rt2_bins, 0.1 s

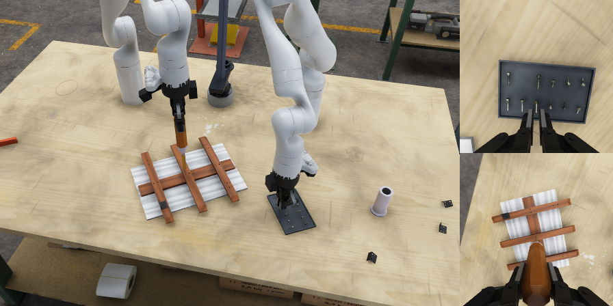R 421 -14 249, 0 1 -100, -93 -36 0, 30. L 479 297 46, 0 0 -100, 82 57 0, 8. Camera 1254 307 1014, -69 -15 -71, -21 98 0

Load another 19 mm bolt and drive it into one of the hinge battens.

0 127 128 126 128 128 128 255 128 128 125 128 128 128 228
